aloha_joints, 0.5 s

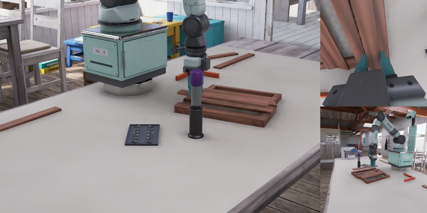R joints 2 45 2 130 -16 5 3, 355 -32 72, 1 0 -100, 22 -98 1, 34. Camera 1287 -1265 583, -62 70 -34, 75 66 -1
[0.030, 0.778, 0.030, 2.267, -0.278, 0.088, 0.047, 0.36]

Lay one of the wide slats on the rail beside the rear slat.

[-0.008, 0.849, 0.011, 2.238, -0.279, 0.042, 0.050, 0.26]
